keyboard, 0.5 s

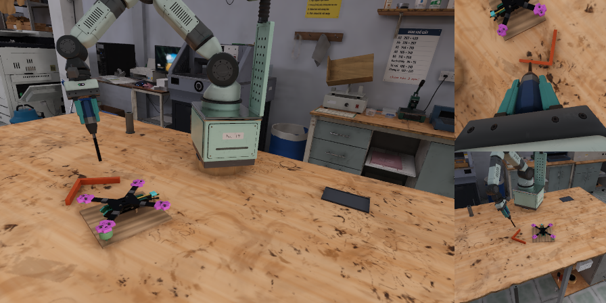R -432 252 843, 26 93 -27, -86 10 -50, 34. Camera 1220, 3 37 93, 100 -7 0

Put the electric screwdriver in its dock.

> a11 r15 w105 i4 e5 j3 x10
